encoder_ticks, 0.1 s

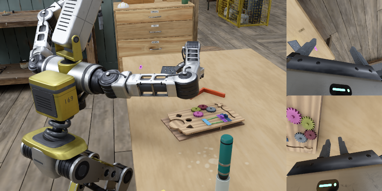R joints 114 78 -103 104 -81 94 33, 403 -389 95, 8 6 -99, 11 99 7, 26. L joints 132 33 -107 56 -65 115 -156, 491 282 312, 1 0 -100, -1 100 0, 110. Torso joints 229. Base. Camera -767 -951 691, 73 52 -43, 56 -82 -4
3348,2939,880,3234,1124,3118,2418,26,3549,2426,832,2690,1314,3355,271,110,229,0,0,2048

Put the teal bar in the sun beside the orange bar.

3363,2856,848,3248,1146,3067,2460,26,3551,2426,827,2691,1318,3353,270,110,229,0,0,2048
